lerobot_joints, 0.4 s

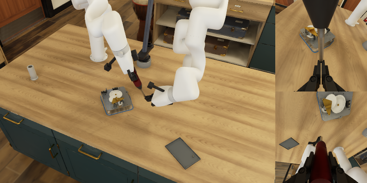R joints 34 29 13 71 14 81 103, 452 138 1046, -24 23 -94, -85 -51 10, 36. L joints -20 5 11 143 57 67 -129, 402 212 869, -10 -80 -59, -97 -6 25, 2. Camera 1240 533 1739, -67 -31 -68, -43 90 0
{"right_j1.pos": 33.8, "right_j2.pos": 28.8, "right_j3.pos": 12.8, "right_j4.pos": 71.2, "right_j5.pos": 13.5, "right_j6.pos": 81.5, "right_j7.pos": 103.0, "right_grip.pos": 41, "left_j1.pos": -19.6, "left_j2.pos": 5.0, "left_j3.pos": 11.1, "left_j4.pos": 143.5, "left_j5.pos": 57.2, "left_j6.pos": 66.7, "left_j7.pos": -128.5, "left_grip.pos": 2}

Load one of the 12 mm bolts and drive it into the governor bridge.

{"right_j1.pos": 33.5, "right_j2.pos": 29.2, "right_j3.pos": 12.8, "right_j4.pos": 69.5, "right_j5.pos": 13.8, "right_j6.pos": 83.1, "right_j7.pos": 103.0, "right_grip.pos": 23, "left_j1.pos": -19.6, "left_j2.pos": 5.0, "left_j3.pos": 11.1, "left_j4.pos": 143.5, "left_j5.pos": 57.3, "left_j6.pos": 66.8, "left_j7.pos": -128.6, "left_grip.pos": 19}
